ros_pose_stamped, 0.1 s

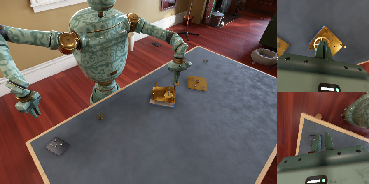R 228 -556 155, 0 0 -100, -57 82 0, 14. L 559 198 181, 18 -18 -97, -43 -90 9, 3. Base. Camera 1038 -549 866, -55 49 -68, 67 75 0
right_pose: {position: {x: 0.2281, y: -0.5557, z: 0.1548}, orientation: {x: -0.299, y: 0.954, z: 0.002, w: 0.001}}
right_gripper: {position: 0.0142}
left_pose: {position: {x: 0.5594, y: 0.1984, z: 0.1814}, orientation: {x: 0.968, y: -0.216, z: 0.106, w: 0.068}}
left_gripper: {position: 0.0031}
base: {forward: 0.0000, left: 0.0000, turn_left: 0.000}

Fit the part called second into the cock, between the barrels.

right_pose: {position: {x: 0.2280, y: -0.5556, z: 0.1548}, orientation: {x: -0.302, y: 0.953, z: -0.002, w: -0.001}}
left_pose: {position: {x: 0.5582, y: 0.2021, z: 0.1681}, orientation: {x: 0.952, y: -0.229, z: 0.181, w: 0.092}}
left_gripper: {position: 0.0000}
